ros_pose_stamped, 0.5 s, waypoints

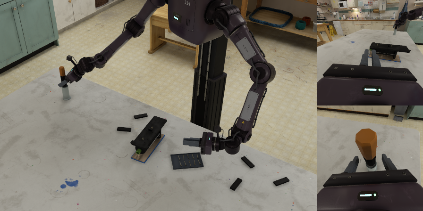R 596 -482 122, 47 -60 -65, -79 -61 0, 70. L 414 368 167, 63 -77 -10, -77 -63 -10, 10. Base. Camera 1302 1258 1332, -50 -62 -61, -78 62 1
right_pose: {position: {x: 0.5960, y: -0.4816, z: 0.1220}, orientation: {x: 0.814, y: -0.401, z: 0.379, w: 0.184}}
right_gripper: {position: 0.0702}
left_pose: {position: {x: 0.4143, y: 0.3675, z: 0.1674}, orientation: {x: 0.653, y: -0.350, z: 0.621, w: 0.254}}
left_gripper: {position: 0.0099}
base: {forward: 0.0000, left: 0.0000, turn_left: 0.000}

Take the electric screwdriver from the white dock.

right_pose: {position: {x: 0.5953, y: -0.4818, z: 0.1219}, orientation: {x: 0.814, y: -0.401, z: 0.378, w: 0.184}}
right_gripper: {position: 0.0246}
left_pose: {position: {x: 0.4142, y: 0.3673, z: 0.1675}, orientation: {x: 0.653, y: -0.350, z: 0.622, w: 0.254}}
base: {forward: 0.0000, left: -0.0001, turn_left: 0.000}
